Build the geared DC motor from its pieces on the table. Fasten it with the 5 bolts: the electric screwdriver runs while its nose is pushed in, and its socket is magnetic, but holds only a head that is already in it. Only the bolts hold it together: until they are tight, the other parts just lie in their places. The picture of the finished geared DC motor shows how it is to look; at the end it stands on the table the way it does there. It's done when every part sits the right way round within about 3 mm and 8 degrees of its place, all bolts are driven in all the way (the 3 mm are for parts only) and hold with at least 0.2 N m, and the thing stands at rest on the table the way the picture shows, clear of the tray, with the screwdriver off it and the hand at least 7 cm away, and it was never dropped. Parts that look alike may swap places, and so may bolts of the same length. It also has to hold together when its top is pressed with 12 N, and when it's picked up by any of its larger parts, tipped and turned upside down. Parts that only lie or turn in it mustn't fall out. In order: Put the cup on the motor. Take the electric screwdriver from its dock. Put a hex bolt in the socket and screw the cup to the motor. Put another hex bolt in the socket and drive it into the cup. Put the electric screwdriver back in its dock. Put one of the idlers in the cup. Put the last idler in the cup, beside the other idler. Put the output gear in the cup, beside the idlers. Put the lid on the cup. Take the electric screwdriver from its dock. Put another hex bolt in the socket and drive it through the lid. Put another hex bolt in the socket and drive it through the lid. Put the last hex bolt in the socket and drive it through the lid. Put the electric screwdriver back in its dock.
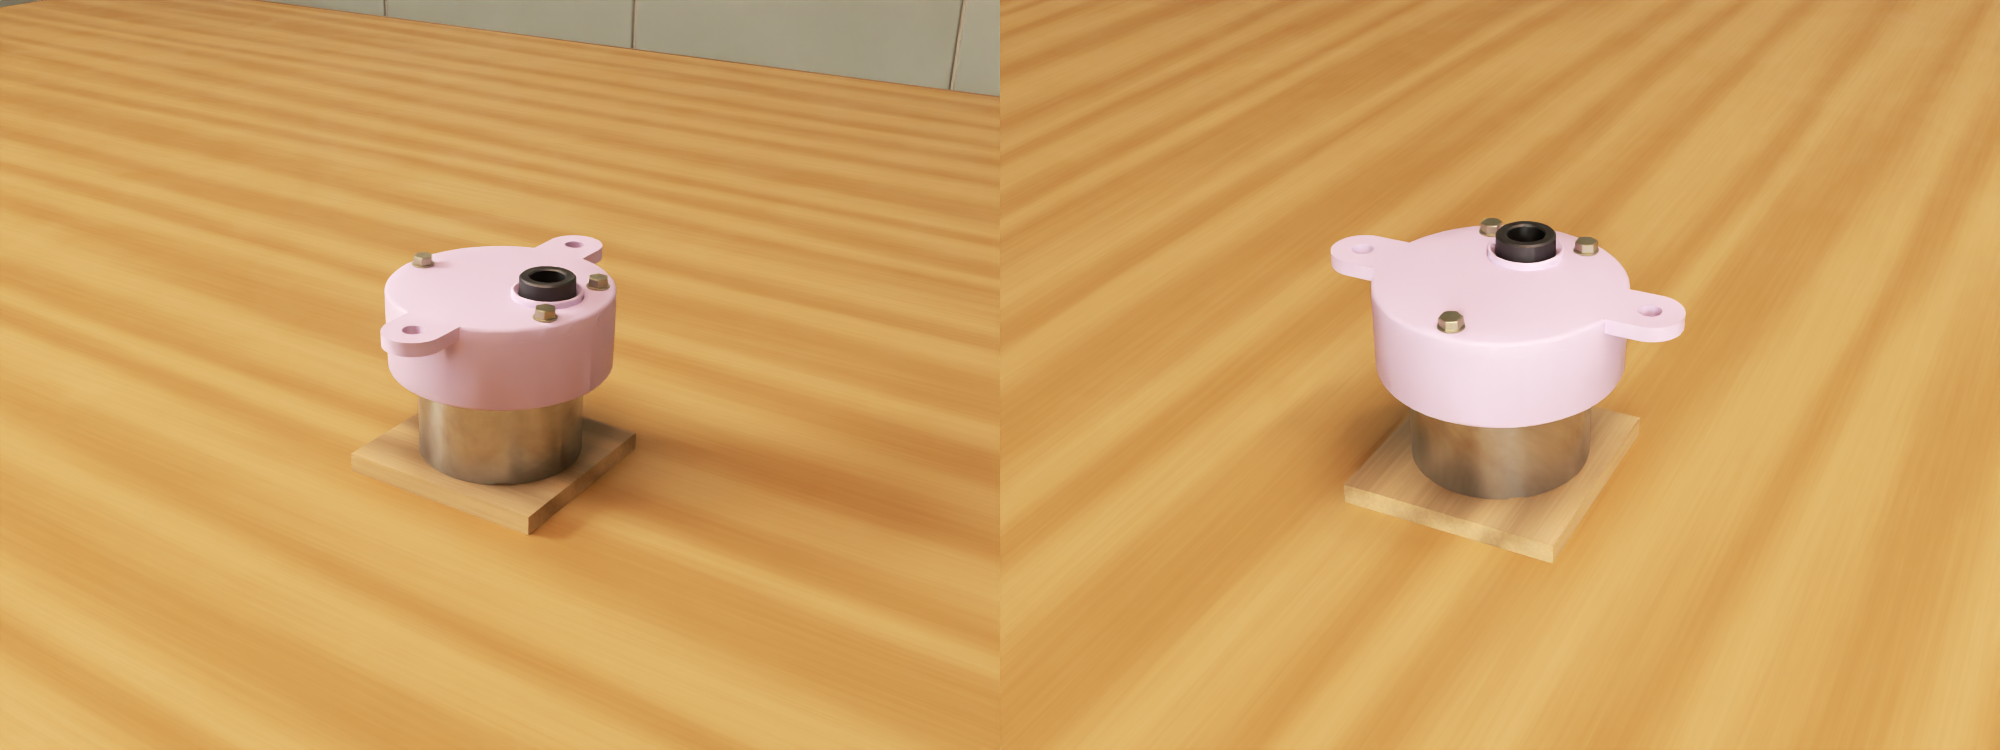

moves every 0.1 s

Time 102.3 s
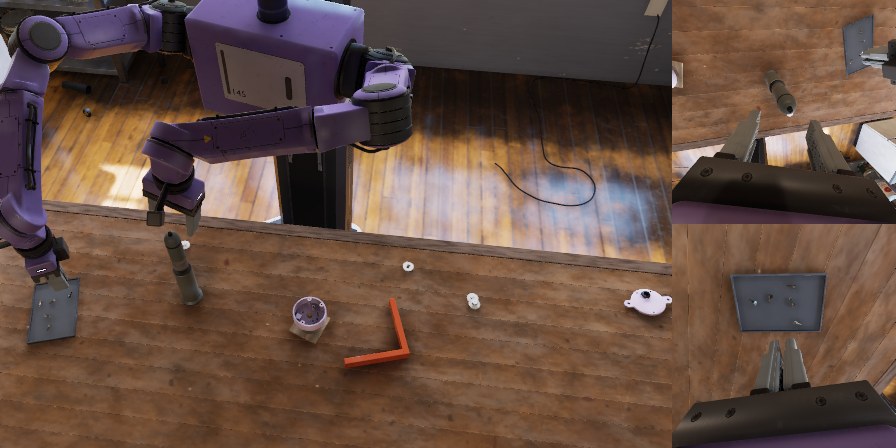C552 R357772424502600501464499593008e357679500 L422727430484599504409483537060e515668439

L489504500490528486500
L492503500493522489500
L495502500496515492500
L497501500498508495500
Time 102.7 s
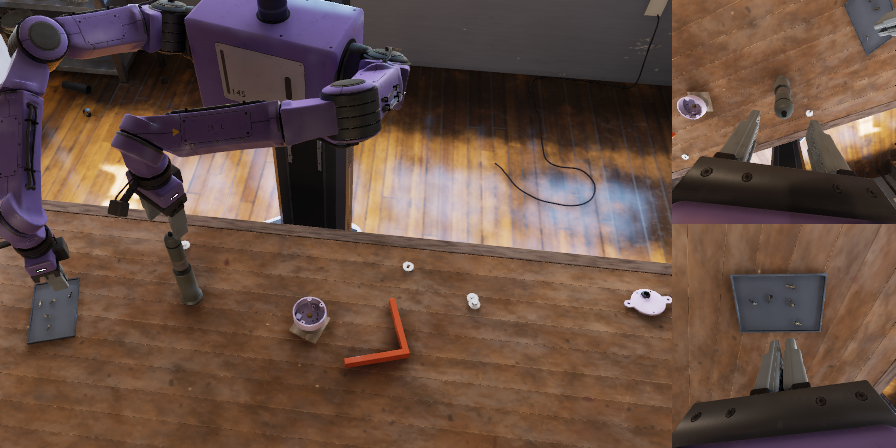C552 R357772424502600501464499593008e357679500 L419728430498600498421499562060e504668442

L499501500
hold
hold
hold
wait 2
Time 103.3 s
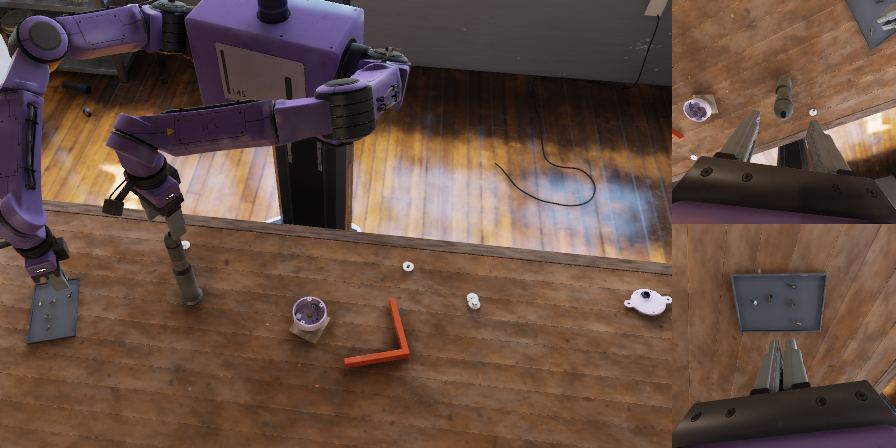C552 R357772424502600501464499593008e357679500 L419729430500600497423502564060e502668442

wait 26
L500500500500501500486
L500502500
L500504500
L500510500
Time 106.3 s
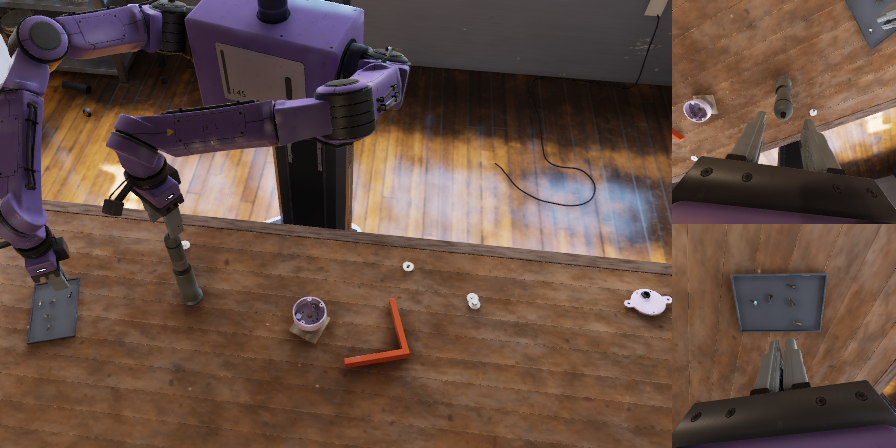C552 R357772424502600501464499593008e357679500 L419729430500600497424502565046e502669442

L500516499e501509495
L501524499
L501530500
L501535500
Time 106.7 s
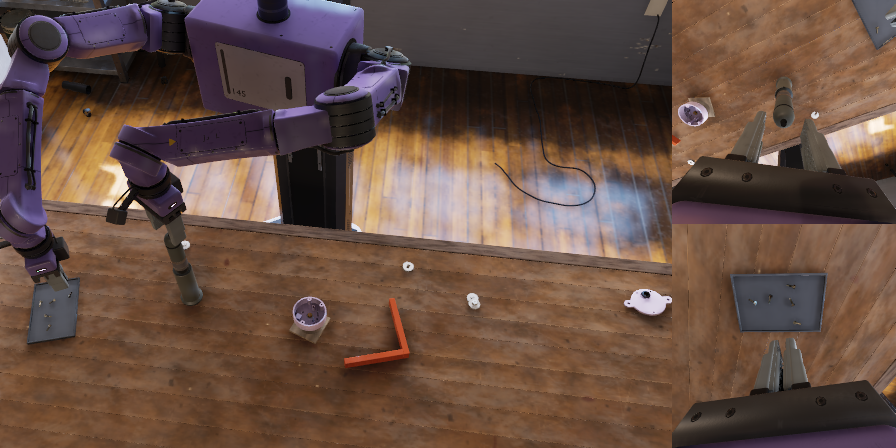C552 R357772424502600501464499593008e357679500 L419736430500600497424502565046e502672440

L500538500
L500538500
L500536500e499519494
L500529500
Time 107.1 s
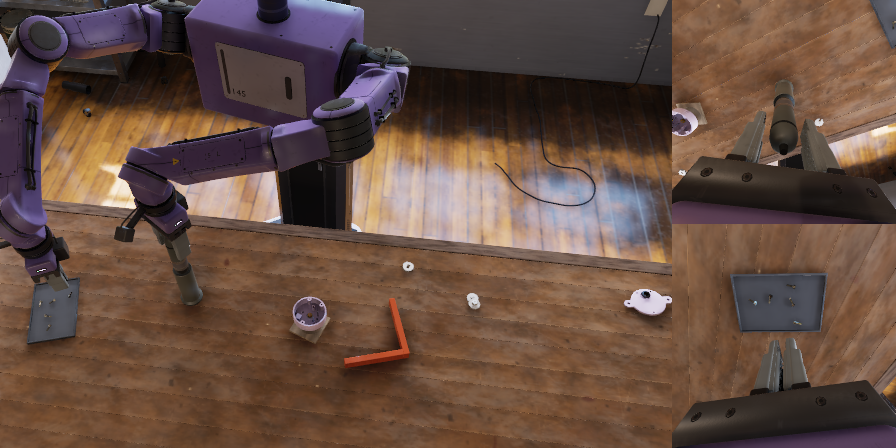C552 R357772424502600501464499593008e357679500 L419748430500600497424502565046e501677438

L501522500
L500513500
hold
L500502500
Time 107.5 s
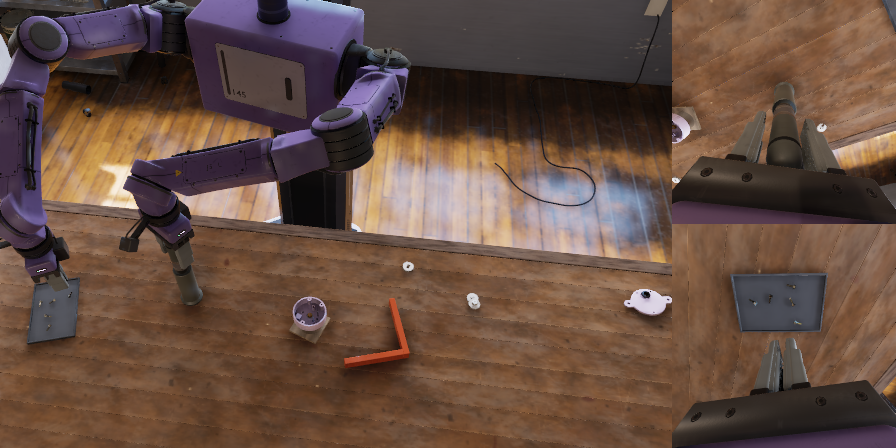C552 R357772424502600501464499593008e357679500 L419754430500600497424502565046e501680437

L500500500500500500460
L500500500500500500460
L500500500500500500460
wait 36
R500500500500501500500
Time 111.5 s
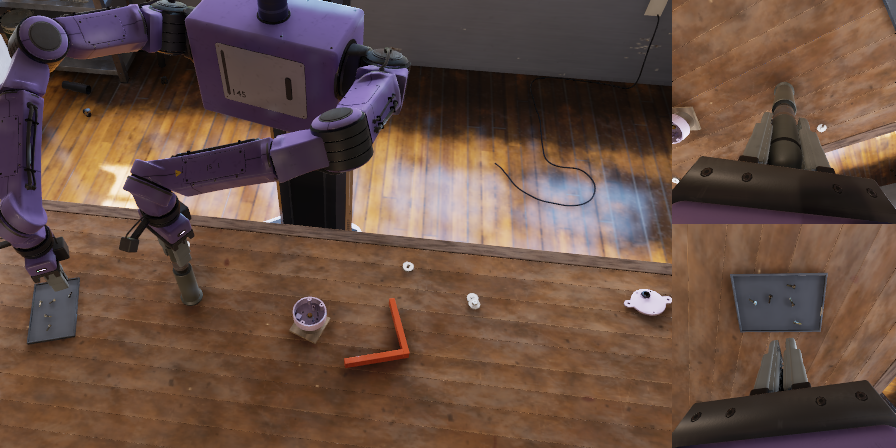C552 R357772424502600501464499593008e357679500 L419754430500600497424502565031e501680437

R498500498500503499500
R495500494500507497500
R489500489500514495500
R485502484500521492500
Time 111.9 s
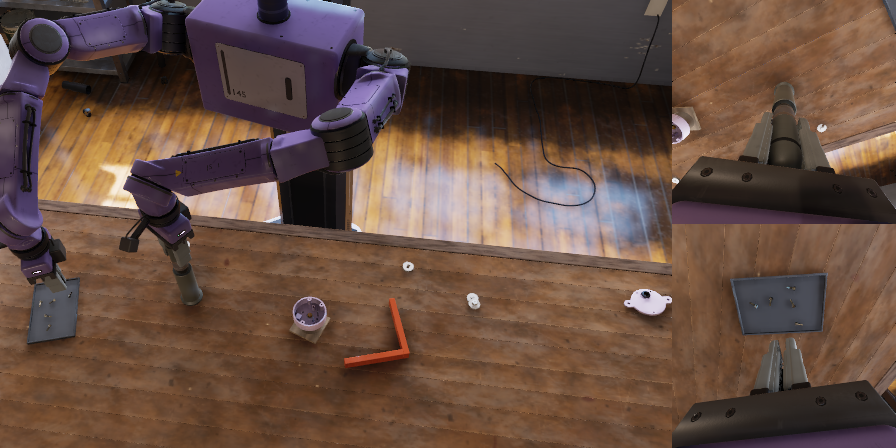C552 R356772423504600501470500595008e357680499 L419754430500600497424502565031e501680437

R482507482500526491500
R483514482501528490500
R486522487502525491500
R491527491502520492500
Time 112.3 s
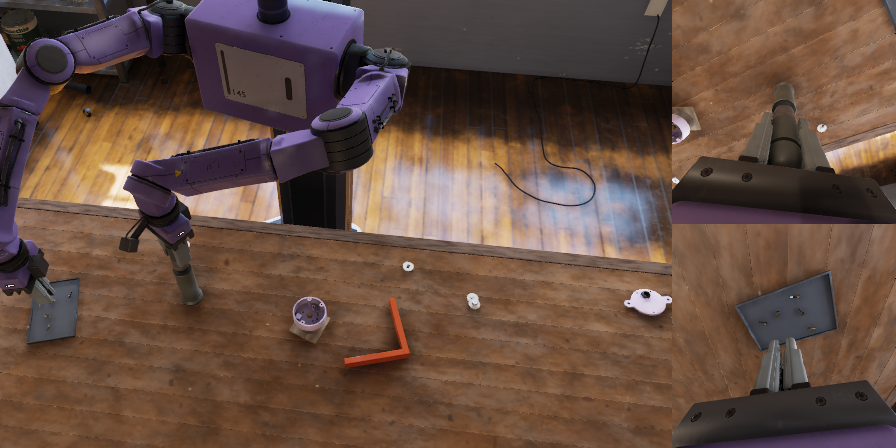C552 R351775417515599500499500600008e359689495 L419754430500600497424502565031e501680437

R496529495501513495500
R498526497
R500519499
R500513499
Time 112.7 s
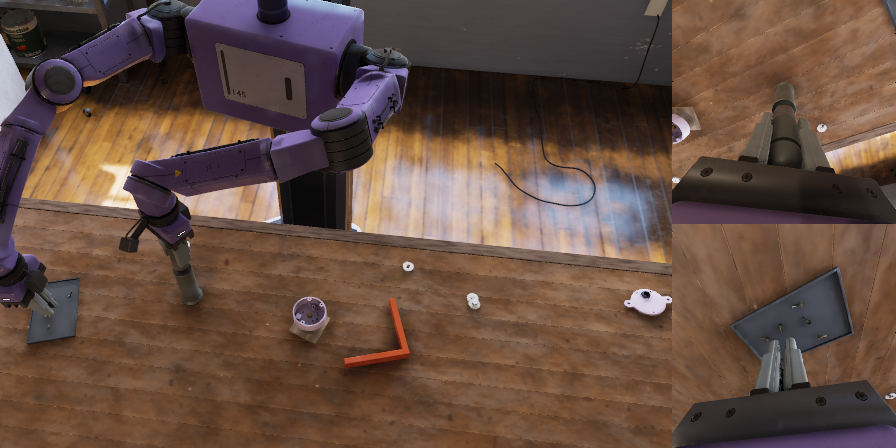C552 R350784416520598499510499599008e360697492 L419754430500600497424502565031e501680437

R500507500
hold
hold
hold
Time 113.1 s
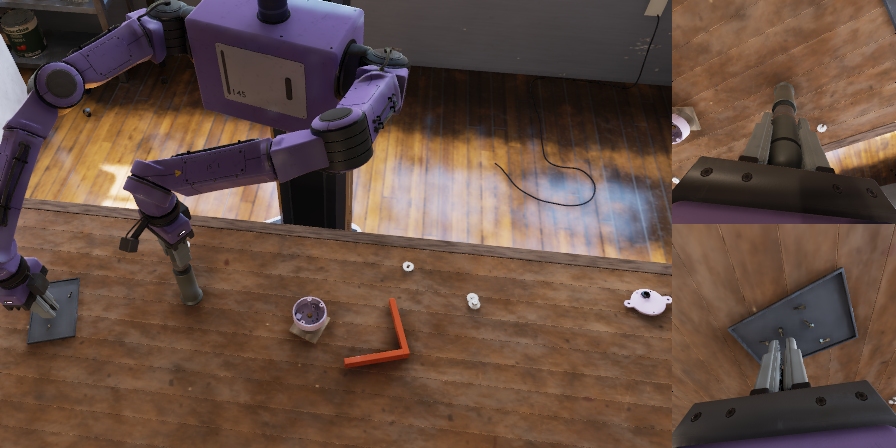C552 R350786416519598499510499599008e361698492 L419754430500600497424502565031e501680437

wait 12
R500502500
R501505499
R501509499
R501512499
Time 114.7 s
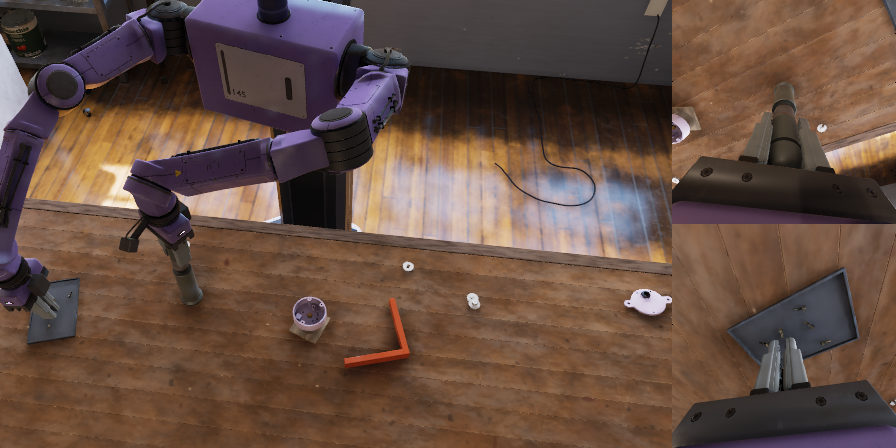C552 R350787416519598499510499599008e361699491 L419754430500600497424502565031e501680437

R500512500
R500510500
R500508500
R500505500
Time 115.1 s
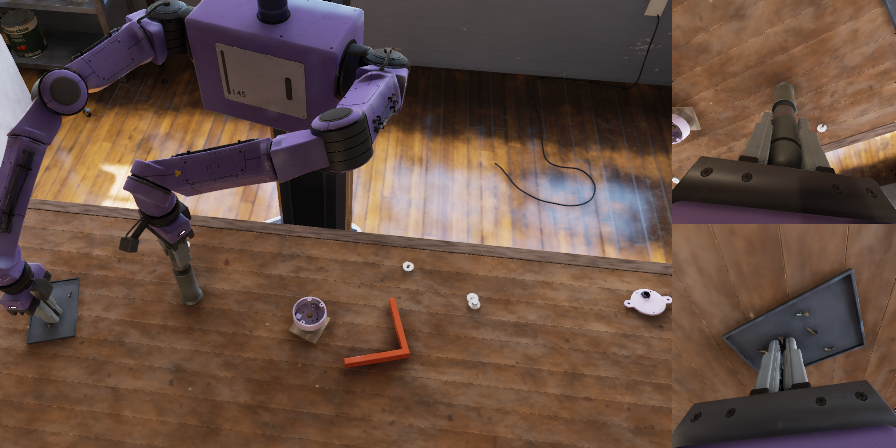C552 R350790416519598499510499599008e362702491 L419754430500600497424502565031e501680437

hold
R500504500
R500504500500500500492
hold
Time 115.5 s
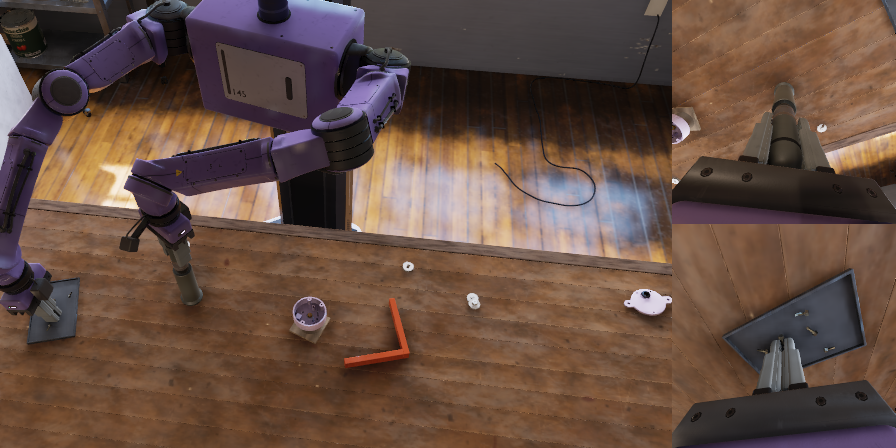C552 R350790416519598499510499599002e362702491 L419754430500600497424502565031e501680437

hold
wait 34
R500503500
R500500500
R502495501499499499500
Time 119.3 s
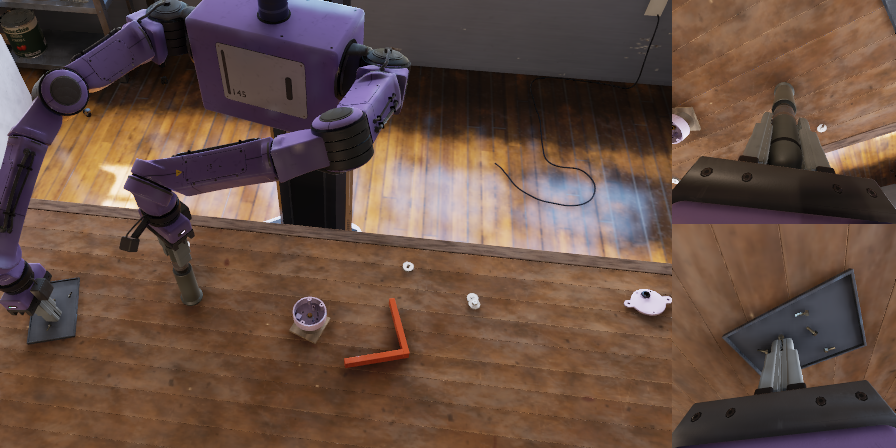C552 R350790416519598499510499600002e362701491 L419754430500600497424502565031e501680437

R506485503498495499500
R511473507497490499500
R519463512495483498500
R527459517492478498500e477460530
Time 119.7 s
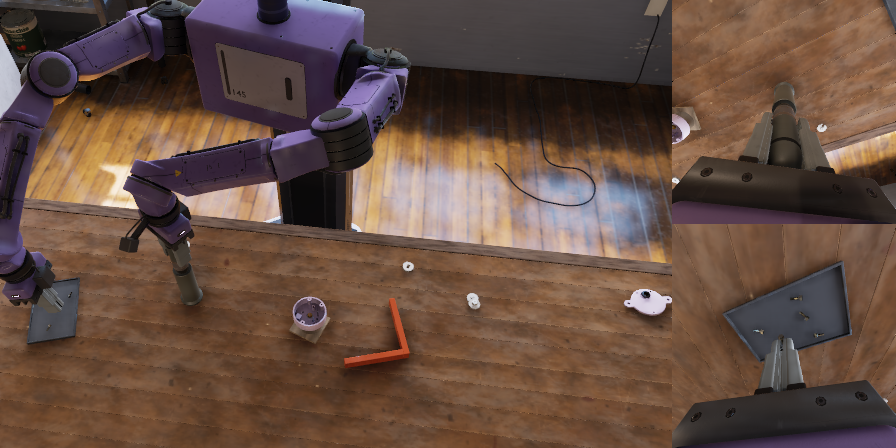C552 R354782418520598497498503600002e358694494 L419754430500600497424502565031e501680437

R535461523490473497500
R541467527489469497500
R547476531488467497500
R550485533487467498500 L500498500
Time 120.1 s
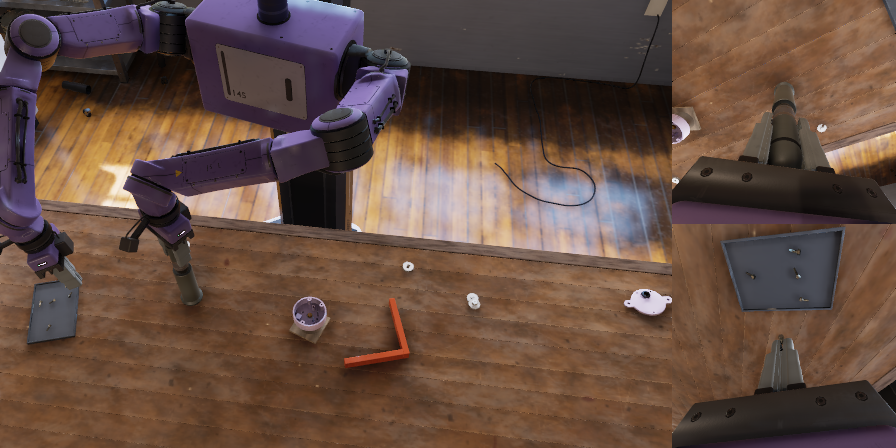C552 R367772426525597492466516593002e351682506 L419754430500600497424502565031e501680438

R553492535487467498500 L500494500
R554496536486467499500 L500488500
R556498536486467499500 L500476500
R557499536485467499500 L501465500
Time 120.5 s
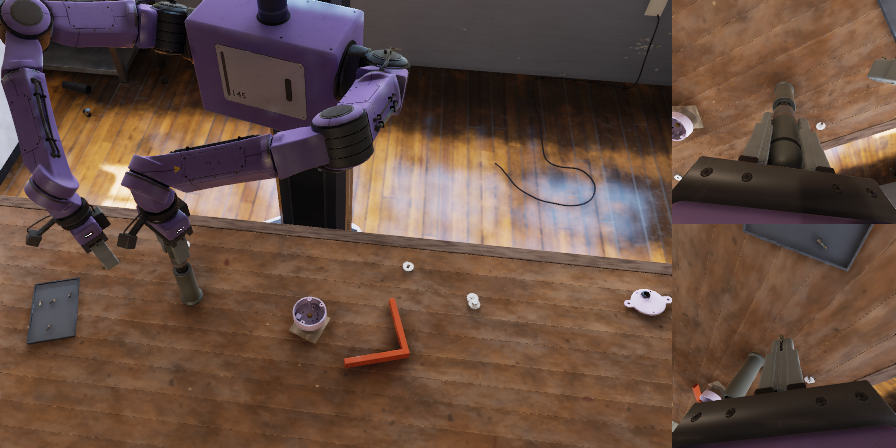C552 R384771438529595487436530571002e346679516 L419750430500600498424502565031e501679438

R557499536484468500500 L501454500
R556499536483469500500e488505521 L502448499
R556498536481470499500 L502446500e505477508
R556498534479471498500 L505447500
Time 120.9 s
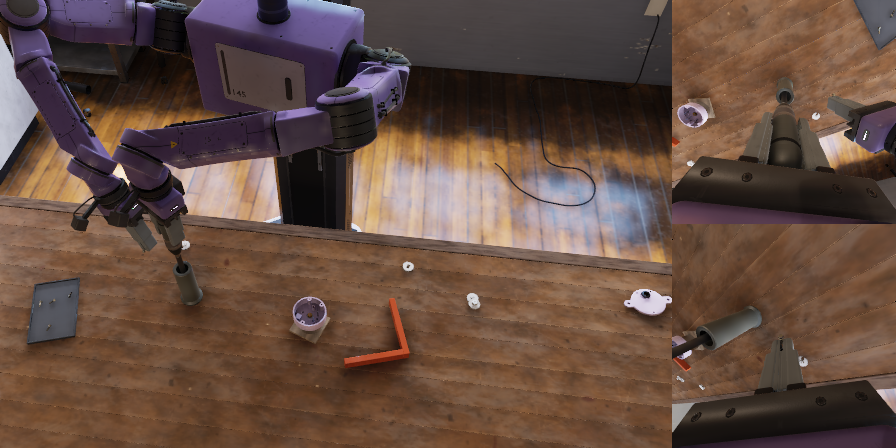C552 R402770449535592480417540538002e342679523 L419734429500600497424502565031e503671440

R556498528476472497500 L514455499
R556497520474473497500 L525463497
R556497507472474497500 L539477494
R557496495471474497500e502515483 L550487491500500500500
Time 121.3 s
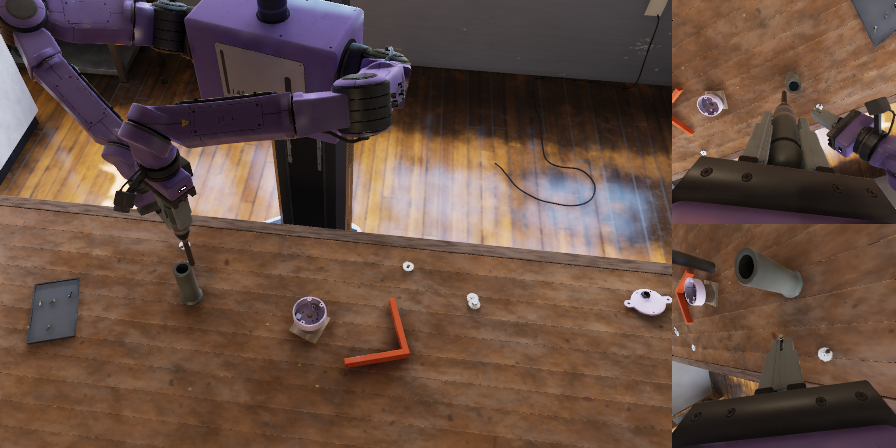C552 R419770455545583466412547499002e341682525 L427722428500600497424502565031e509665442

R557496483469475498500 L559495489
R557495474468477498500 L563499489e561503497
R557495469467479499500 L565500490
R556496467466480500500 L566500490
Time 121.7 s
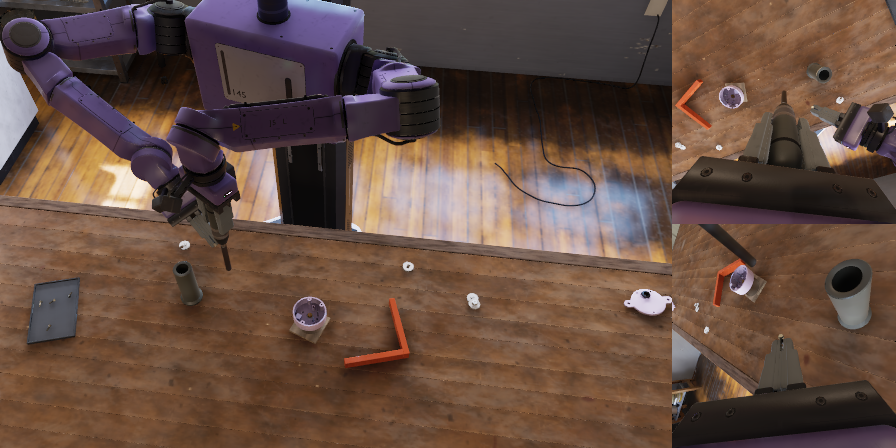C552 R438768447556568453418540460002e342691516 L447722425499600497424501565031e528665441

R554500467465482501500 L566500490
R553504467465484502500e516578480 L565501490
R550510468466486503500e522586488 L561503491
R547514470468488503500e527587494 L553505494500501499500e547517511
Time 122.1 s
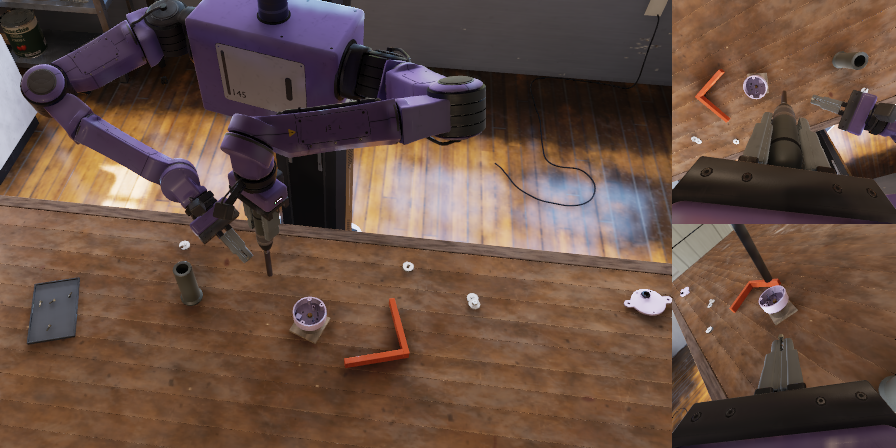C552 R455770436565550443428518433002e347713508 L467722422499600497424501565031e547669444

R541516472472491503500 L538509500
R535515474479494502500 L522514507
R528511477486497501500e530548498 L504519513
R522508481 L492520515
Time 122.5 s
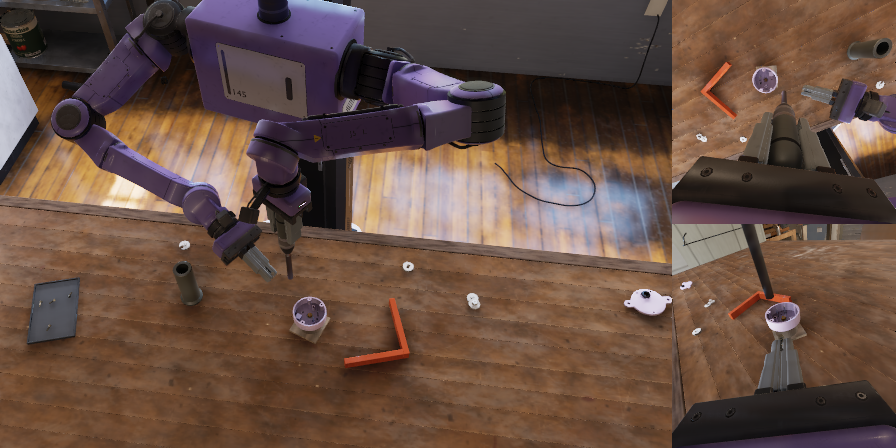C552 R467774428568538438433499426002e357733506 L475727423500600497424502565031e556673446

R515505486e519524498 L487517514
R509504490 L488512511
R505503494
L497502504
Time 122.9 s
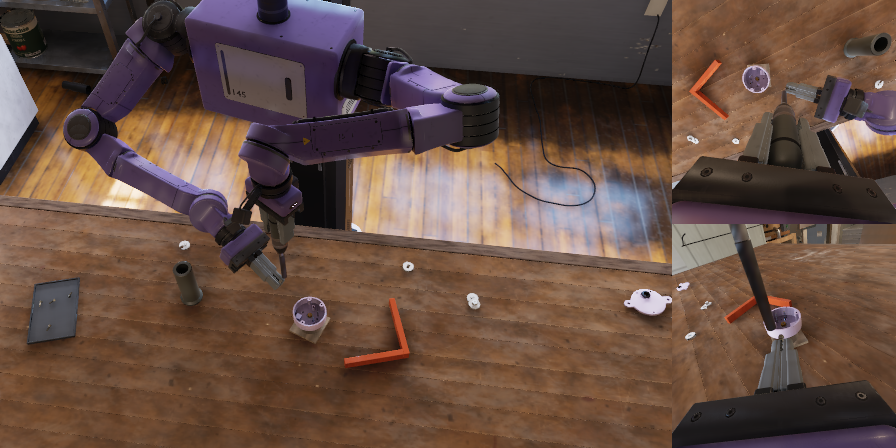C552 R470775425568537437433498426002e362739505 L471731427500600497424502565031e554673444

hold
R500500500
L500499500
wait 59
L500499500500498500500
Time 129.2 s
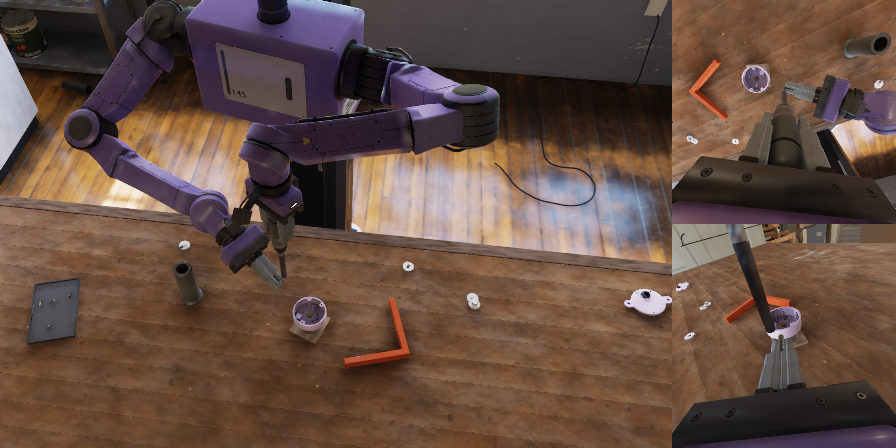C552 R470775425568537437433499426002e362740505 L471731427500600497424502565031e554673444

L499500500500493500500
L498500500500485500500
L498501499500476500500
L497501499500469500500
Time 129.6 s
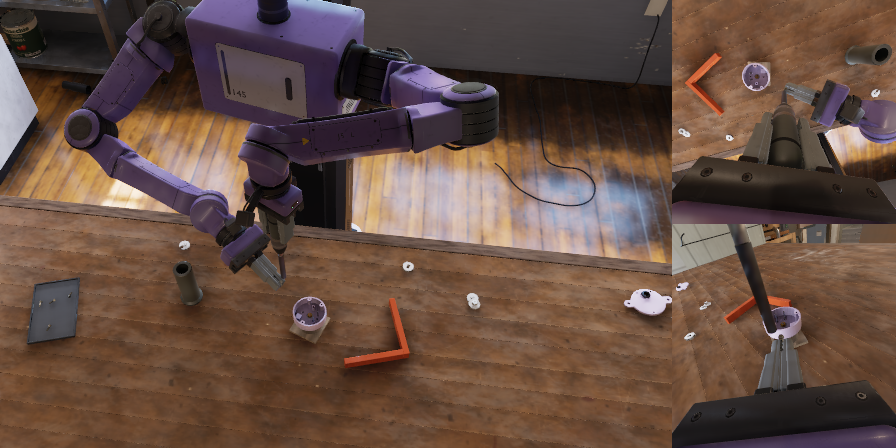C552 R470775425568537437433499426002e362740505 L471731426500600497416502555031e553672445

L497502499500466500500
L497502498500465500500e496492502
L497502498500464500500
L497502498500465500500
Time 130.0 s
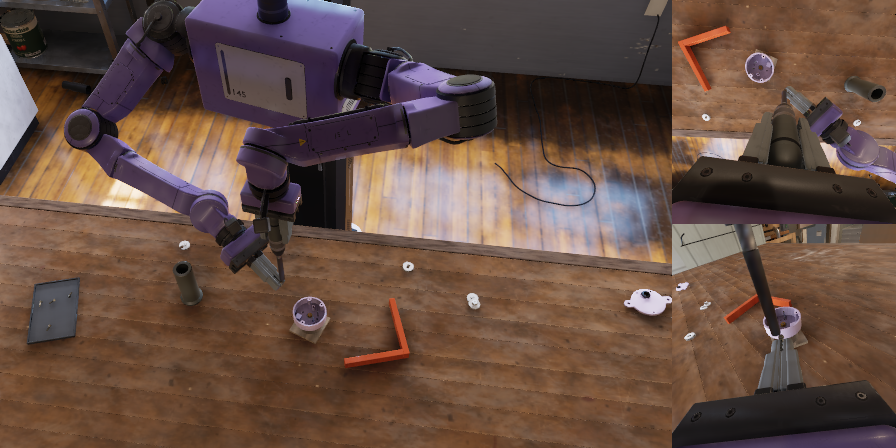C552 R470775425568537437433499426002e362740505 L470732426501600498402502519031e552669445

L498502499500468500500
L498502499499474500500
L499502500499483500500
L499502500
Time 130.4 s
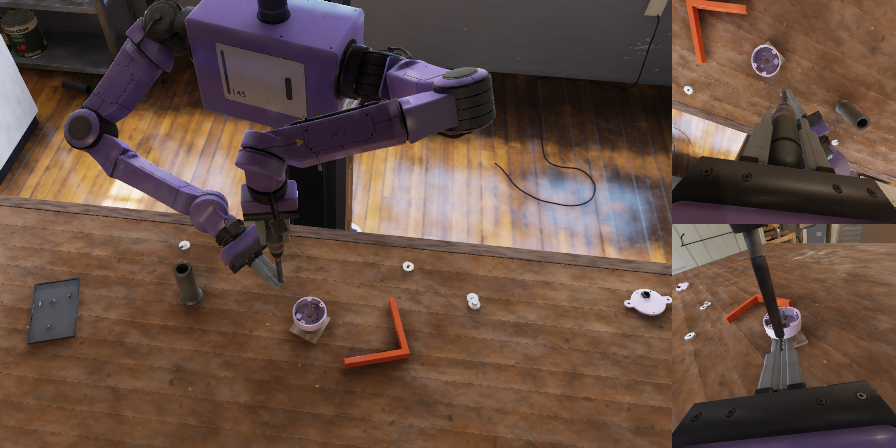C552 R470775425568537437433499426002e362740505 L469733425502600498401502487031e550666446

L500502500500497500500
hold
hold
hold
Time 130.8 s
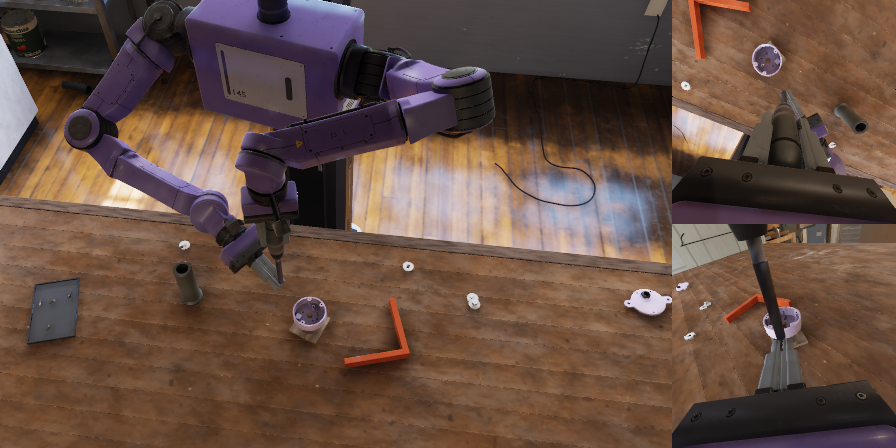C552 R470775425568537437433499426002e362740505 L469734425502600498401502485031e550666446

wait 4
L500499500500501500500
L500500500500508500500
L501500499500516500500
L502501499500522500500
